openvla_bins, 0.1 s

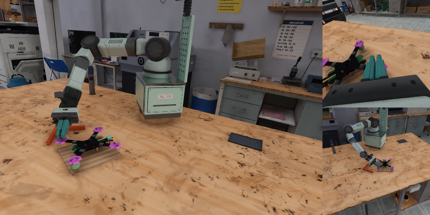R -381 102 715, 16 71 -69, -98 1 -21, 6. Camera 1220, 7 -93 -37

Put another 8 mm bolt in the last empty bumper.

128 129 128 128 128 128 0
